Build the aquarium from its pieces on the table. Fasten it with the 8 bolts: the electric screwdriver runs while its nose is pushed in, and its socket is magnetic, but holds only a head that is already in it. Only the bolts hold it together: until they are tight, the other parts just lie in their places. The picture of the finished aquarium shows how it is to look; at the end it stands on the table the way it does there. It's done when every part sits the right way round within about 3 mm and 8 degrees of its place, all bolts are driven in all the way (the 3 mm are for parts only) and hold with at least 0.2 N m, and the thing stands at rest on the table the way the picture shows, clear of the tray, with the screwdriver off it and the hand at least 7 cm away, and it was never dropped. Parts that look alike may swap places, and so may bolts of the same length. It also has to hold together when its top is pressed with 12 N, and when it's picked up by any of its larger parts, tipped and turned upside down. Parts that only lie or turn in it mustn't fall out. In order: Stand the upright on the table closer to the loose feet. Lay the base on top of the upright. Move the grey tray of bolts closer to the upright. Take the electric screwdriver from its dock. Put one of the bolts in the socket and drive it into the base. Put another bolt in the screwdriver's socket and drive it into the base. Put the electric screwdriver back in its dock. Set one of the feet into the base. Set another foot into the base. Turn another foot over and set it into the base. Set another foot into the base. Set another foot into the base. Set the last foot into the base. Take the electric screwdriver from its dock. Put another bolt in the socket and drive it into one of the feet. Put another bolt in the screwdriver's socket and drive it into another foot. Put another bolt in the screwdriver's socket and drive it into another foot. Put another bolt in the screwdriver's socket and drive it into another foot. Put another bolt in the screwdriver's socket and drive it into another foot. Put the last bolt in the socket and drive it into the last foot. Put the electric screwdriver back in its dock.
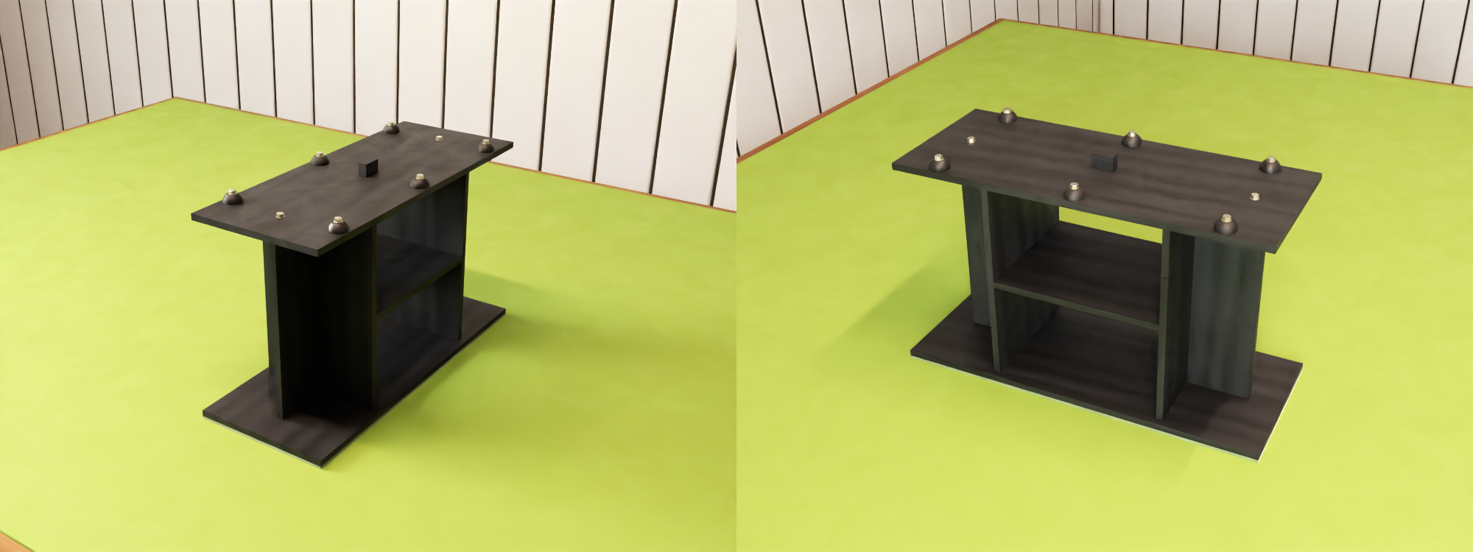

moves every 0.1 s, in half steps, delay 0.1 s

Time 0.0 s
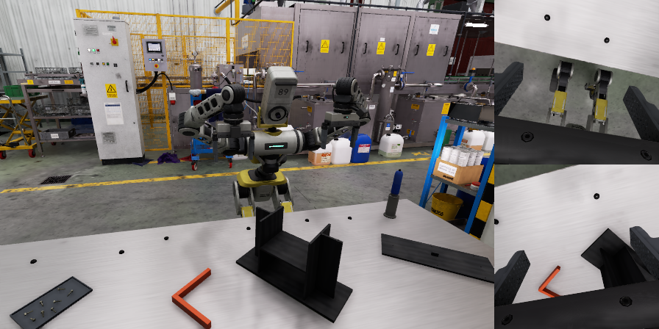C520 R488575466500600500597500523110e441553511 L584569487500600500403500477110e621547540

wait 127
B500500499
R496500501 L496500498 B500500494
R488500505500502500500 L491500495500502500500 B500500486
R478500508500506500500 L481500490500506500500 B500500477
R471500512500508500500e478498518 L474500488500508500500 B500500469
R469500513500506500500 L473500489500508500500 B500500462
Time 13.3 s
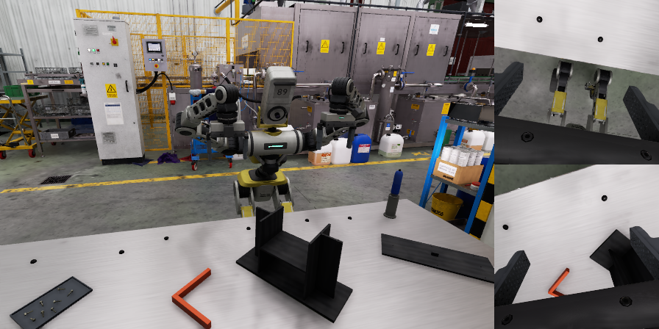C520 R478575470500600500599500514110e433553520 L576569483499600500401499485110e614547532

R472500513500506500500e478498521 L474500491500506500500 B500500454
R473500512500508500500 L474500491500506500500 B500500447
R473500515500506500500 L475500492500506500500 B500500442
R477500516500506500500e487500522 L478500495500506500500 B500500437
R483500514500506500500 L480500498500506500500 B500500431
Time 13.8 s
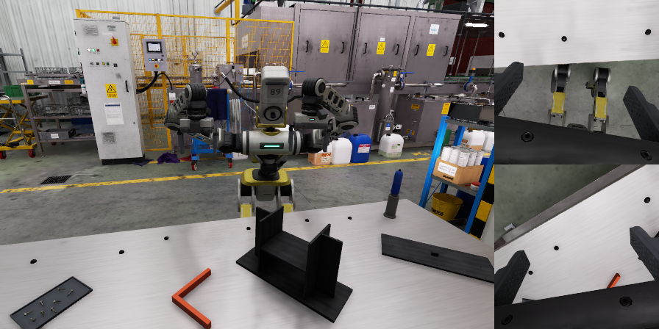C520 R448575487500600500599500489110e416553547 L546569475499600500401499511110e593547514

R483498514500504500500 L482500500 B500500427
R486500514500504500500e493496516 L482500500497504500500 B500500424
R491500510500504500500 L486500499 B500500422
R493498511 L490500501500502500500 B500500420
R494500508 L493500501500502500500 B500500419
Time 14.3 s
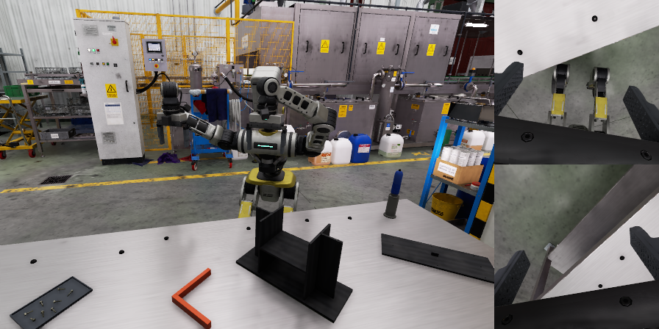C520 R419575519500600500590500457110e408553587 L508569475500600500410500543110e564547500

R497500505500502500500 L494500502500502500500 B500500419
B500500421
R502500499 L503500500 B500500423
R502500493500498500500 L506500498 B500500425
R502500490 L507500496500498500500 B500500429
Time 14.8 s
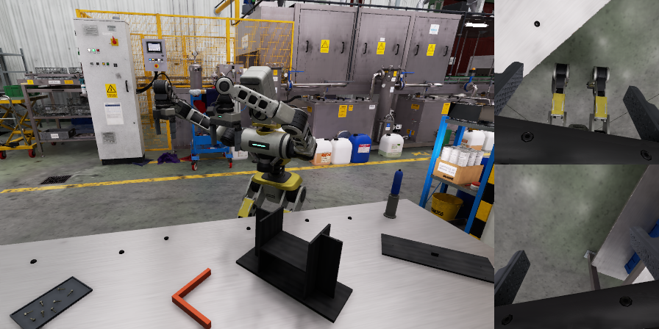C520 R403575556500600500572500431110e412554623 L473569488500600500428500569110e535547493

R503500487500496500500 L511500494500496500500 B500500434
R504500483 L514500491500496500500 B500500439
R505498481500496500500 L514500488500496500500 B500500444
R502498480500496500500 L514500488500496500500 B500500450
R502500477501494502500e492502478 L517500486500494500500 B500500458
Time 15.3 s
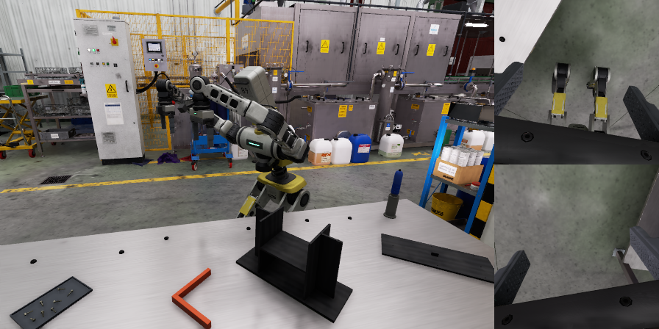C520 R399575583500600499556499417110e422552645 L453570501500600500443500582110e516547492

R501500473501494502500 L518500485501494502500 B500500465
R501500470502494499500 L519500482501494502500 B500500473
R500500469500494500500e490502472 L522500482500494500500 B500500481
R502500467500492500500 L523500481500492500500 B500500489
R502500467500492500500 L522500479500492500500 B502500496
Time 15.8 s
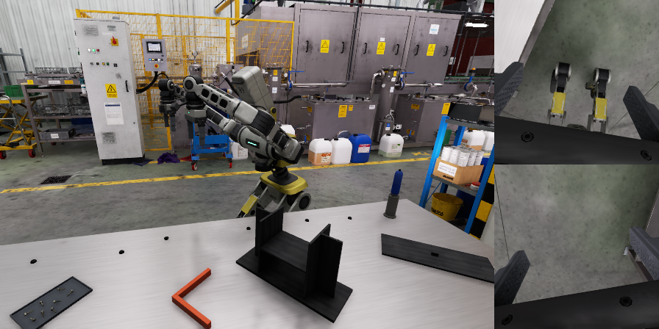C520 R398575590500600500552500415110e425553648 L449570505500600500448499585110e512547488

R501500470500494500500 L519498482500494500500 B510500500
R499502477500496500500 L513500487500496500500 B522500501
R497504484e494506487 L505502491 B535500500
B545500500
B553500500
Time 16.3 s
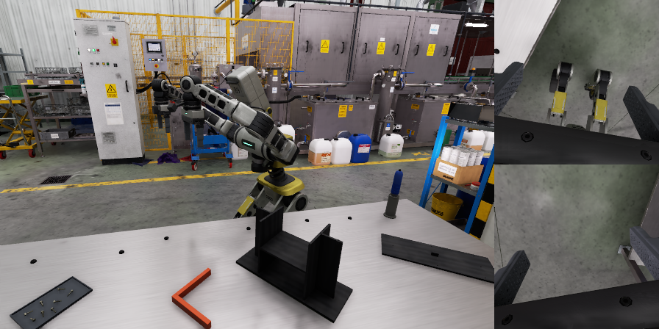C520 R389575578500600500556500417110e412553635 L444569495499600500444499583110e503548478

B559500500
B562500500
B561500500
B557500500
L501500502 B551500500
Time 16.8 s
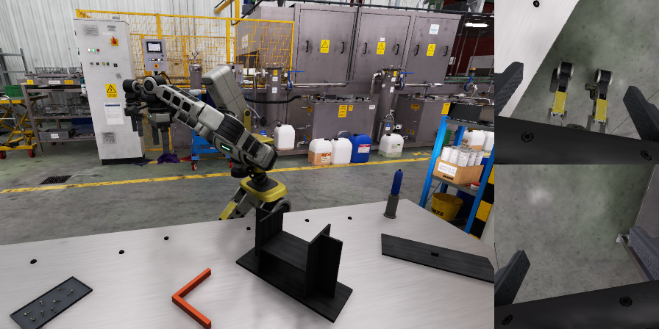C520 R362575559500600500556500417110e385553617 L416569477499600500444499583110e476548459

L501500502500498500500 B543500501
R501498502 B532500501
L501498502500500500500 B520500500
hold
R502498499 L503498500 B500500504
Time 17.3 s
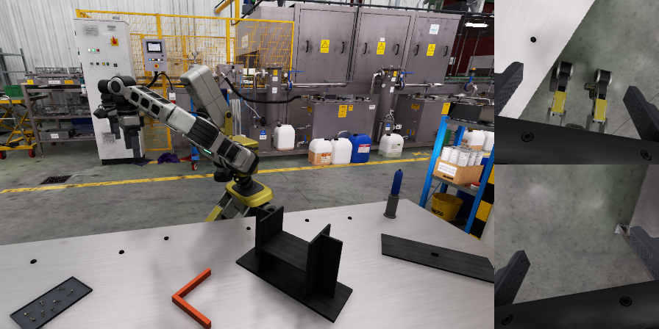C520 R346575548500600500556500417110e372553608 L400570466500600501444499583110e463548450

R502498490500498500500 L509498495500498500500 B499500512
R502500477500494500500 L515500487500496500500e519496492 B500500520
R501502470500492500500 L519502482500494500500 B501500528
R504500471500492500500 L524500482500492500500 B501500536
R504500468500494500500 L524500482500492500500 B500500544
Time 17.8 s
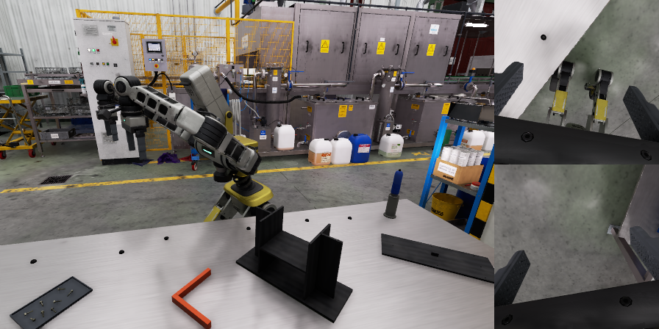C520 R348575535500600500565500424110e368552593 L411569459500600500435500576110e477547448

R507500468500494500500 L524500485500494500500 B500500551
R508500472500494500500 L524498488500494500500e526496494 B500500557
R508502475500494500500 L522500489500494500500 B500500562
R508500478498494501500 L521500491500494500500 B500500567
R509500480498494501500 L518500493500496500500 B500500572
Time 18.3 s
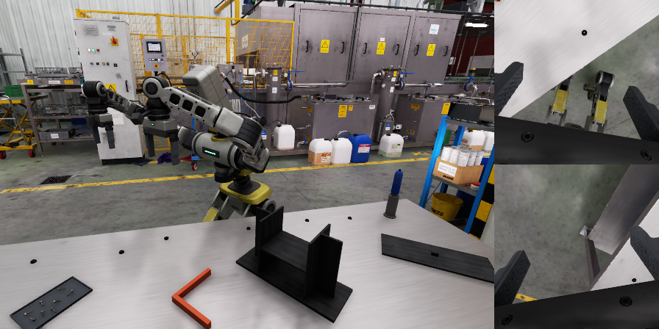C520 R359575500500600500583500445110e364551561 L440570444499600500417499555110e508548449

R509500482500496500500 L517500496500496500500 B500500575
R508500485 L514500498500496500500 B500500578
R508500491500498500500 L512498498e511494504 B500500579
R506500492 L507498499500498500500 B500500580
R505500496500498500500 L506500501 B500500580
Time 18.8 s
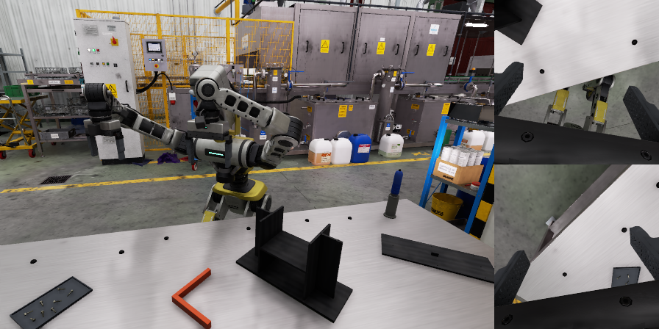C520 R383575464500600500597500475110e369551524 L478569438499600500403499525110e541547464

R502500499 B500500580
L500500500 B500500578
R497500503 L496500501 B500500575
R492500506498502501500 L492500499500502500500 B500500572
R488500507 L489500496 B500500568
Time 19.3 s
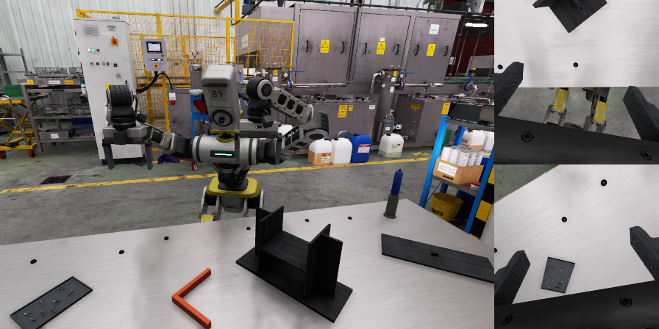C520 R415575440500600500600500505110e383551494 L513570444499600500400499495110e565547487

R487500506499504498500 L488500495500504500500 B500500563
R482500507500504500500 L485500494 B500500557
R479500509500504500500 L481500493500504500500 B500500550
R476500509500506500500 L480500491500506500500 B500500543
R475500508500506500500 L478500489502506499500 B500500536
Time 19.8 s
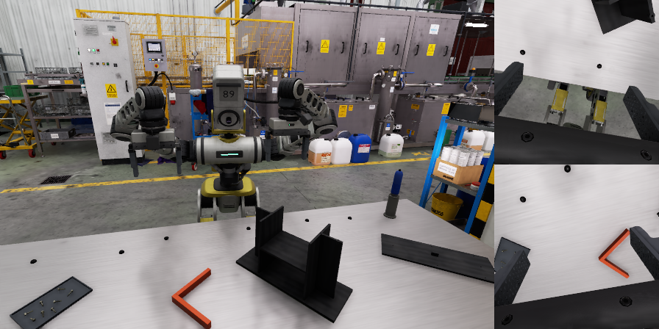C520 R437575431500600500597500524110e393551478 L533570453499600500403499476110e574547504

R475500508500506500500 L478500487500506500500 B500500529
R471500509500506500500 L478500487499506498500 B500500521
R469498510500508500500 L476500486499506498500 B500500513
R468500508500508500500 L473500486500508500500e478504480
R471500509500506500500e476500515 L476500486500508500500
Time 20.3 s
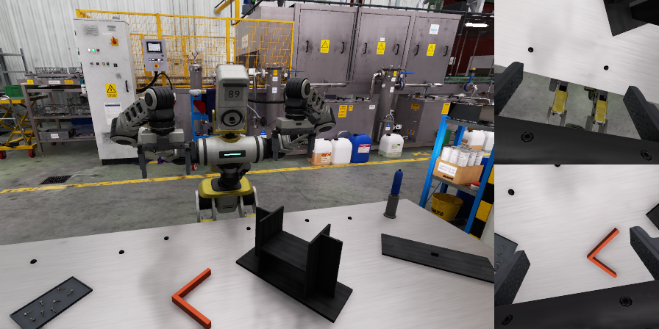C520 R440575430500600500597500525110e392553474 L535569454500600499403500474110e572547507

R477500506502504499500 L481500490500506500500
R487500506 L489498496
R494502502500502500500 L497500497
R500500500
hold
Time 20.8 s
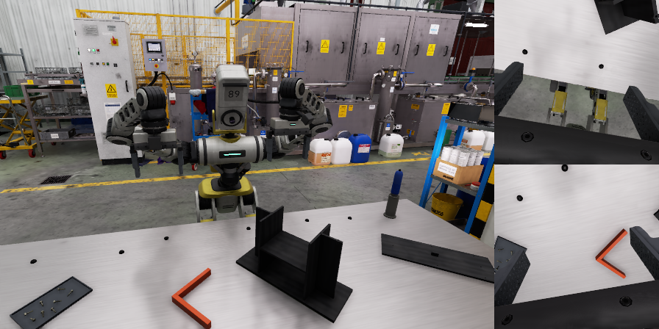C520 R435575431500600500598500522110e389553476 L532569452500600500403500478110e569547505

hold
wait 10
L496500498500500503500
L486500499499500506500
L472502497499500511500
L456500497497498518500e498496501
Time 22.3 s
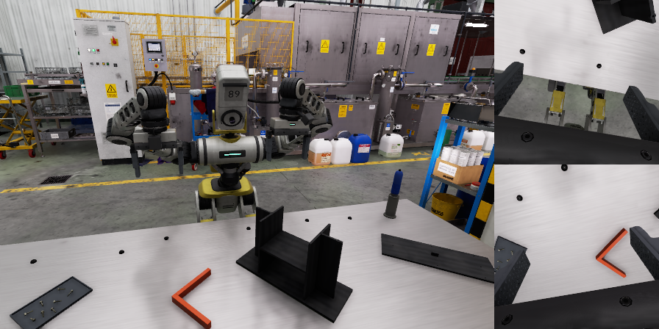C520 R435575431500600500598500522110e389553476 L530569452497600499403496477110e569547504

L442498496498496525500e498494504
L428492498498496533500e497496503
L416488499500494541500e497498500
L403480503503490547500e497498500
L394468505507486552500e497498500
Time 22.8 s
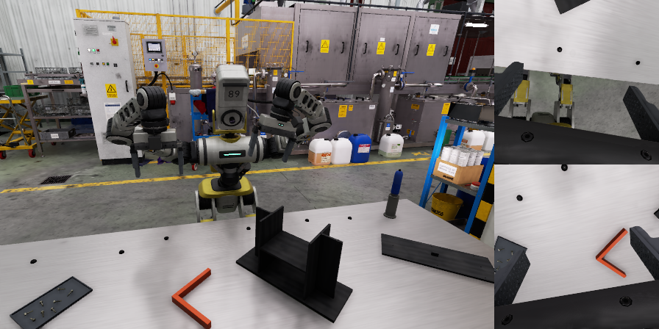C520 R435575431500600500598500522110e389553476 L510567451467594498409467473110e568546505

L388454510512484558500e494496499
L387438511518480563500e494496499
L388424510525476565500e496498498
L394412507534474568500e496498498
L408400501540472570500e496498498
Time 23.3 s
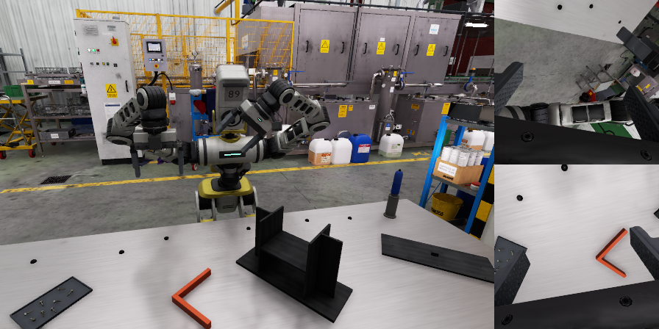C520 R435575431500600500598500522110e389553476 L480551454421562500447432449110e566545504

L424390490549468571500e494498499
L439388480556468570500e494498499
L456394466562466568500e496498498
L475402451569466567500e496496498
L493418438574466564500
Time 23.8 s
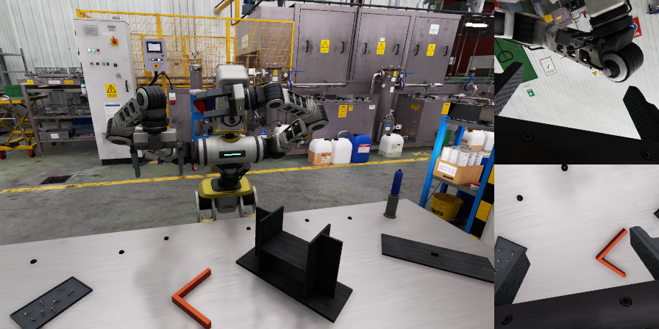C520 R435575431500600500598500522110e389553476 L462522448401504487510456411110e564543504

L508438428577466558500e494498499
L518460422579466557500e494496502
L527484420578466553500
L531510422577468548500
L532530429574470542500
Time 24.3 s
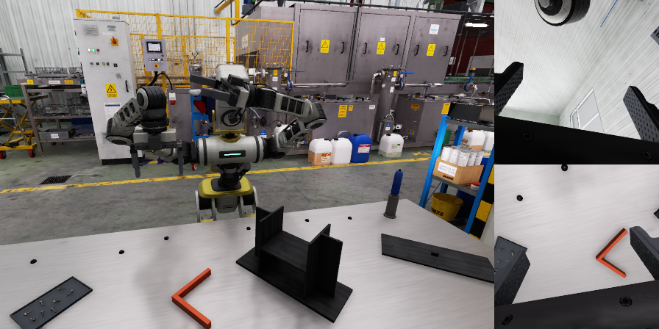C520 R435575431500600500598500522110e389553476 L467511427418477448541540418110e562543504

L533546439570472538500e493494501
L532554450567472533500e496498498
L529562460561474527500
L524564472555476522500
L522560482548480517500
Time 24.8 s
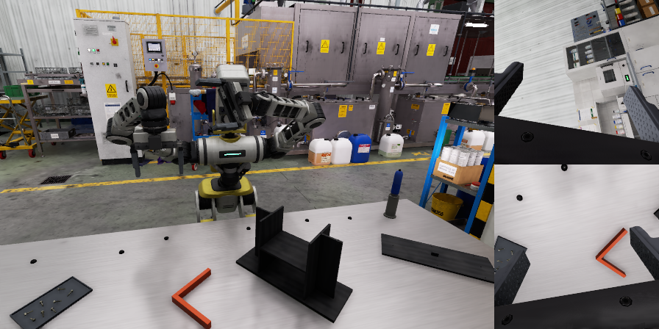C520 R435575431500600500598500522110e389553476 L475526413441498419534590472110e561542504

L518554490540482514500
L513546494533486512500
L509536498525490508500
L507524499517492504500
L503512500
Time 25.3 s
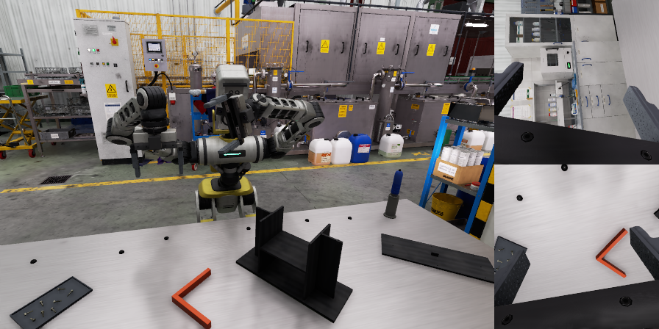C520 R435575431500600500598500522110e389553476 L479539411451519415525597507110e560541504

hold
L500500500500500500500
hold
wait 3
L504506499504500502500
L508514501511498504460
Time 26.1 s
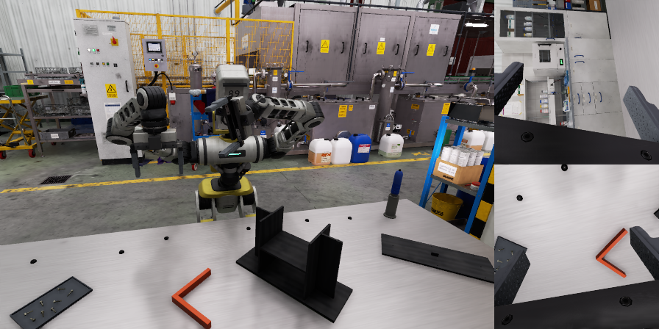C520 R435575431500600500598500522110e389553476 L479540411452521415524597511110e560542504

L515524503524494506460
L522534505535492510460
L534548506543488514484
L542560507552482516500
L545564510561476517500e502508496
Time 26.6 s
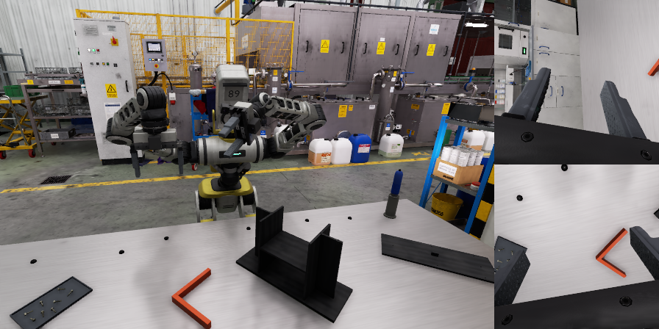C520 R435575431500600500598500522110e389553476 L487551413457545422510589545056e562544503

L547568513564472517500
L547570513561468514500
L549568512560464510500
L549568512558460507500e476502486
L548568514556458505500
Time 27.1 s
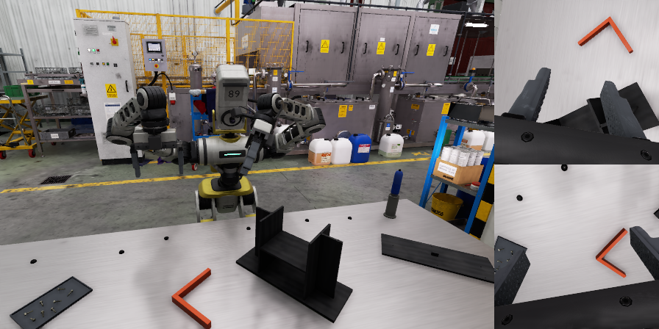C520 R435575431500600500598500522110e389553476 L500570416471580447478548585056e559546500

L550564516555454501500
L550564516554452496500
L550562516549452493500
L550562516544452490500
L544554513539456488500
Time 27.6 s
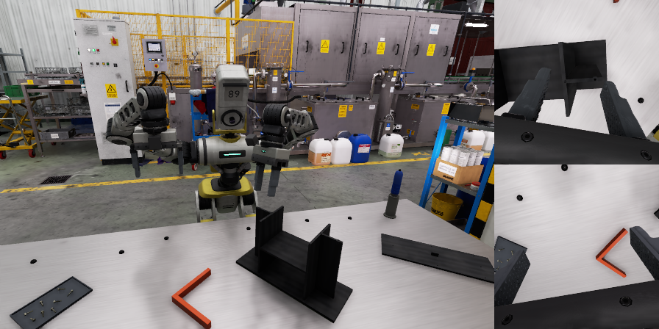C520 R435575431500600500598500522110e389553476 L514587421490598482440508579056e551551493

L535542510531464487500
L525528508521474491500
L518518506514484491500
L509510505508492494500
hold
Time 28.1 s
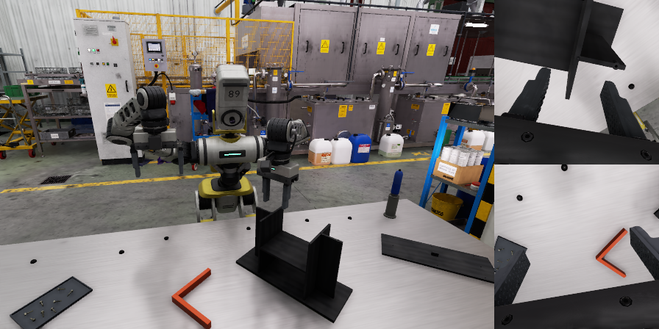C520 R435575431500600500598500522110e389553476 L520595423500600501424500565056e544556489

hold
L502500499
hold
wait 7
L499504498e498496501
L500510497500500500478
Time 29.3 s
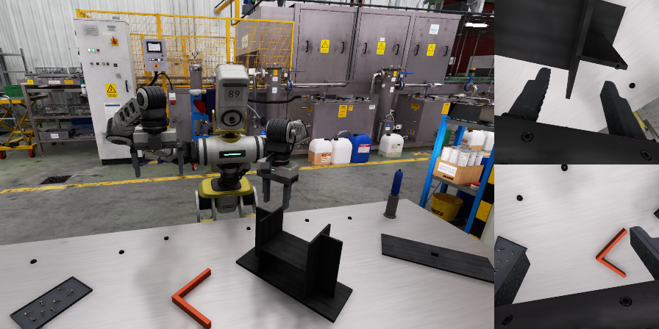C520 R435575431500600500598500522110e389553476 L520595423501600501424500565056e544556489

L502516496
L502524496
L502530496
L502532496
L502534499
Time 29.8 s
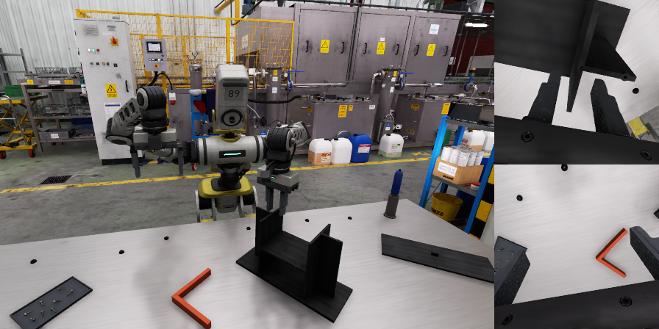C520 R435575431500600500598500522110e389553476 L521602422501600501424500565034e546558488

L500534500
L500530500
L498524501e507502502
L500518500
L500512500
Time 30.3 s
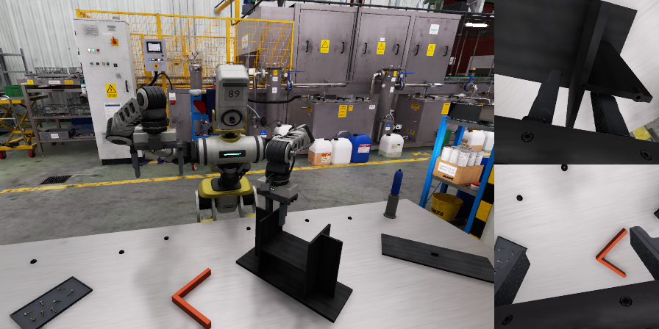C520 R435575431500600500598500522110e389553476 L521610422501600501424500565034e548560488

hold
L500502500
L500500500500500503466
hold
L500500500500500500500
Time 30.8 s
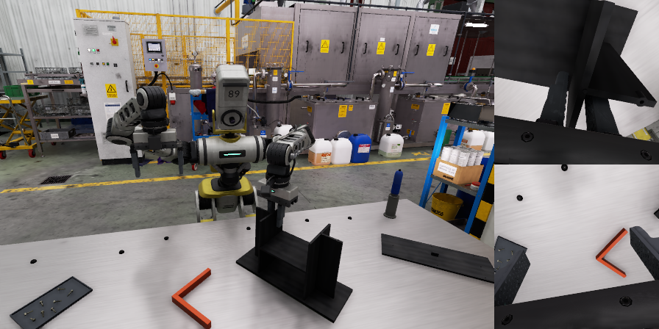C520 R435575431500600500598500522110e389553476 L521610422500600500424499565005e549561488

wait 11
L500498500
L500492500
L500484500
L500476500
L498468501
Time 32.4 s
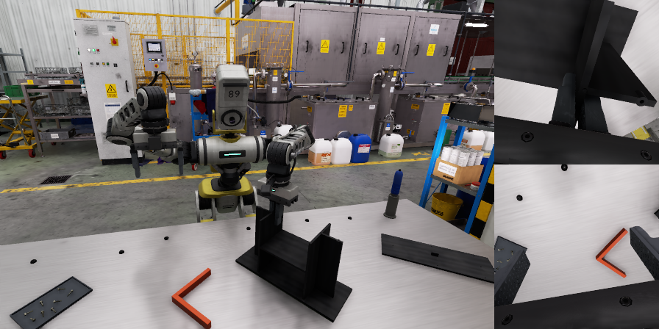C520 R435575431500600500598500522110e389553476 L521609422499600502424498565006e548560488

L495464504496496498500
L487466513496490498500
L480472522497484497500
L470482533499476498500e507470518
L461490543497468500500
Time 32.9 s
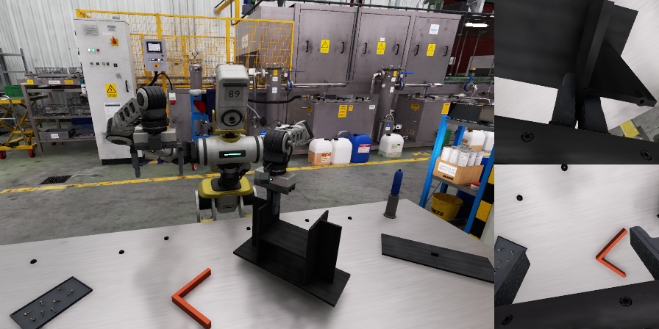C520 R435575431500600500598500522110e389553476 L517601426500600501418500557006e548555491

L454494554497464500500
L449498558499460498500
L451502554499462498500e498472517
L457504546500468500500
L467508535500476500500e495480512
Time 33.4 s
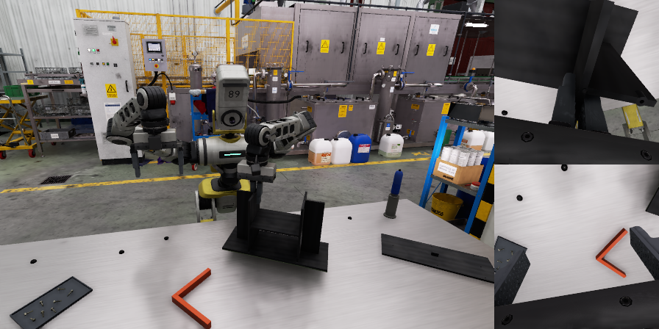C520 R435575431500600500598500522110e389553476 L504601440500600500403500524006e551547496

L476512525499482498500
L486516514497488497500
L494518508
L498518501
L500518500
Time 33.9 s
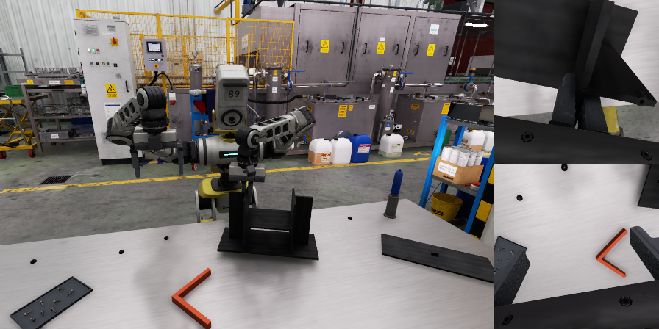C520 R435575431500600500598500522110e389553476 L499606445500600500401500512006e550546496

L500516500
L501512502500500497500
L503508500
L500504500
L500500500
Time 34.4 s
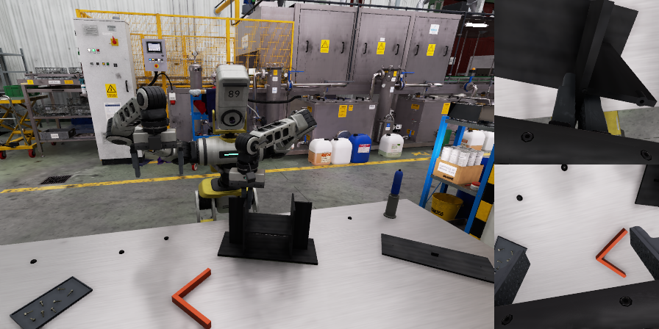C520 R435575431500600500598500522110e389553476 L500610445500600500401500512006e551548495

L500502500500500500529
hold
hold
hold
hold
